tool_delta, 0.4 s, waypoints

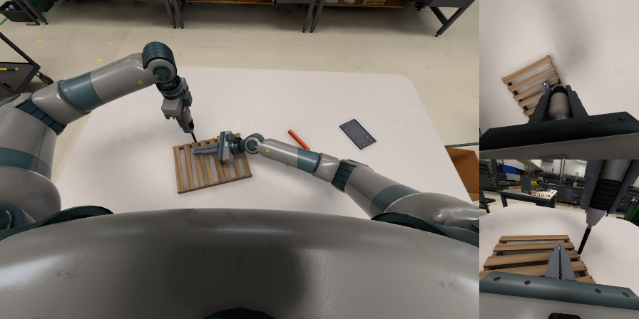R -184 665 343, -93 36 5, 5 0 100, 2. L -196 549 397, 0 100 1, 6 -1 100, 36. Base. Camera 711, 0 91 42, 100 0 0

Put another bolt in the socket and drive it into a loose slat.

R499500501500500500502 L501499496500500500465 B500500500
